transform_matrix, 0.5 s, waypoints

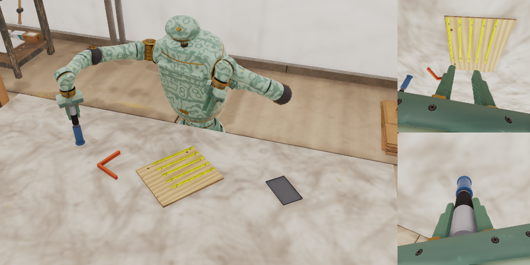R 666 -281 165, 0 1 -100, 89 -46 0, 31. L 418 303 273, 35 -23 -91, 58 82 1, 30. Base. Camera 1610 1035 1240, -66 -43 -61, -54 84 0
right matrix: 0.465 0.885 -0.001 0.666 0.885 -0.465 0.006 -0.281 0.005 -0.004 -1.000 0.165; gripper: 0.031
left matrix: -0.737 0.576 0.353 0.418 0.527 0.818 -0.232 0.303 -0.423 0.015 -0.906 0.273; gripper: 0.030
base: 0.000 0.000 0.000

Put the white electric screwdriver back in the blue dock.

right matrix: 0.472 0.882 -0.005 0.666 0.882 -0.472 0.006 -0.281 0.003 -0.007 -1.000 0.161; gripper: 0.021
left matrix: -0.744 0.568 0.352 0.418 0.515 0.823 -0.239 0.304 -0.426 0.003 -0.905 0.273
base: 0.000 0.000 -0.001
